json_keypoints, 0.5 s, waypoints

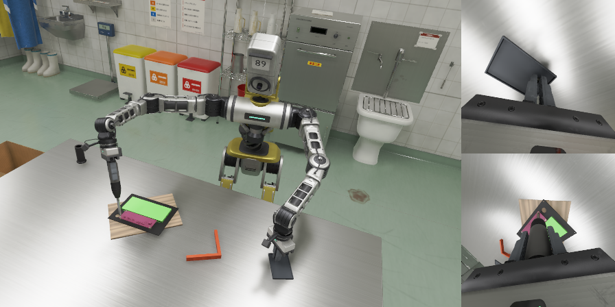R 491 -528 182, 34 23 -91, -65 -64 -40, 38. L 590 171 16, -1 1 -100, -79 -61 0, 6. Base. Camera 1436 53 986, -84 -10 -53, -17 98 9
{"right": {"points": [450.6, -555.6, 292.0, 509.6, -509.9, 193.7, 472.0, -546.9, 170.8]}, "left": {"points": [591.5, 169.2, 135.9, 579.6, 163.0, 15.9, 600.4, 179.0, 15.9]}, "base": [0.0, 0.0, 0.000]}

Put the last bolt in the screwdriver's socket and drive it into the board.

{"right": {"points": [449.8, -555.6, 293.3, 505.8, -512.9, 193.2, 474.6, -543.6, 174.1]}, "left": {"points": [594.9, 171.5, 135.9, 580.6, 163.3, 15.9, 606.2, 183.0, 15.9]}, "base": [0.0, -0.1, -0.001]}
